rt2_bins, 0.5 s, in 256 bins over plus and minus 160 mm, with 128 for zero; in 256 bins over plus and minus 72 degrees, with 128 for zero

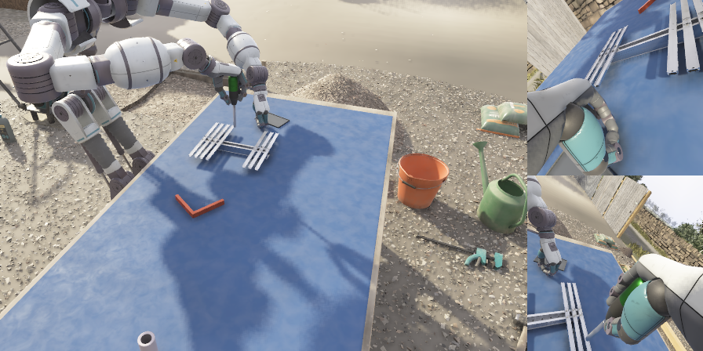R 718 -171 329, 14 14 -98, 62 76 20, 21, tips 21 37 153, 34 76 154, 8 79 154. L 698 215 -2, 2 -3 -100, -59 81 -3, 0, tips 24 -50 132, 28 -66 134, 9 -54 85. Base. Camera 1231 -1426 968, -24 77 -59, 95 31 2

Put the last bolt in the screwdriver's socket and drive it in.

0 128 128 128 128 128 128 243 128 128 128 128 128 128 128 128 128 128 128 133 128 128 128 255 128 128 128 128 128 128 128 128 128 128 128 128
